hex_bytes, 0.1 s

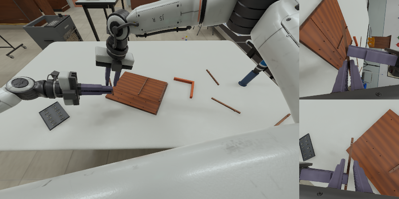R -184 346 338, -41 91 3, 87 38 31, 24. L -182 348 297, 87 39 31, 30 -91 30, 7. Base. Head -12 55. Camera 483, 0 82 57, 100 0 0

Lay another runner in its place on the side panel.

7FD7FF805800800800FFF800800800800800800FFF800800800800800
